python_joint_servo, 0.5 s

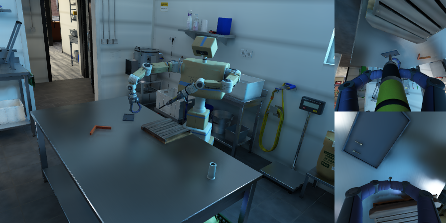R joints 92 42 -115 49 -71 29 -51, 450 -442 70, -4 22 -98, -86 49 14, 0, tips 0 -7 130, 0 7 130. L joints 87 3 -89 86 -40 -3 -6, 397 -163 210, 9 -76 -64, 100 10 2, 25, tips 0 22 130, 0 -20 131. Torso joints 480. Base. Camera 2207 517 894, -87 -33 -37, -38 92 7
right.servo_j([1.606, 0.736, -2.006, 0.849, -1.245, 0.505, -0.885])
right.gripper.move(0.000)
right.move_thumb(0.000, -0.007, 0.130)
right.move_index(0.000, 0.007, 0.130)
left.servo_j([1.512, 0.046, -1.553, 1.496, -0.700, -0.052, -0.099])
left.gripper.move(0.025)
left.move_thumb(0.000, 0.022, 0.130)
left.move_index(0.000, -0.020, 0.131)
torso.move(0.480)
base.move(0.000, 0.000, 0.000)

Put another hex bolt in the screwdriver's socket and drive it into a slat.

right.servo_j([1.581, 0.773, -1.916, 0.897, -1.275, 0.505, -0.510])
right.move_thumb(0.000, -0.005, 0.128)
right.move_index(0.000, 0.003, 0.128)
left.servo_j([1.510, 0.046, -1.554, 1.496, -0.699, -0.053, -0.100])
left.gripper.move(0.011)
left.move_thumb(0.000, 0.003, 0.120)
left.move_index(0.000, 0.011, 0.106)
torso.move(0.483)
